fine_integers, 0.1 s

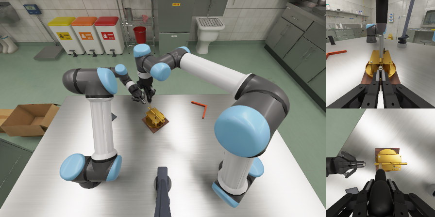R 462 82 275, 1 -1 -100, -78 -63 0, 35. L 541 141 109, -76 -62 -21, -63 78 0, 3. Camera -86 -1 856, 60 -1 -80, -2 -100 0
46202,8179,27490,28293,-13457,201,3473,54090,14085,10935,6068,-17067,4875,271

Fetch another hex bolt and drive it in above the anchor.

46214,8181,27115,28344,-13484,220,2510,54091,14078,10935,6072,-17082,4876,21
